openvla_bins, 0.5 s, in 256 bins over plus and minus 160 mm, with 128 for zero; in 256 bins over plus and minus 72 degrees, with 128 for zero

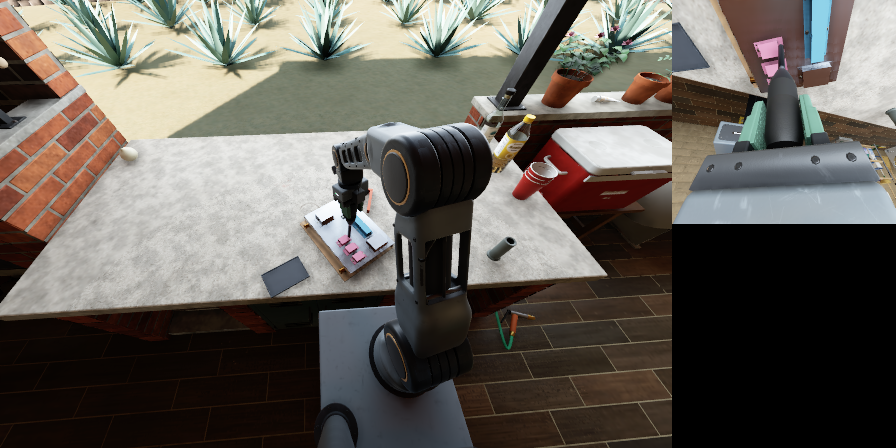R 51 -47 714, 10 69 71, 81 -47 34, 37. Base. Head -4 54. Camera 764, 0 -59 -81

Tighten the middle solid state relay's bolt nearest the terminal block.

128 131 132 128 128 128 0 128 128 128 128 128
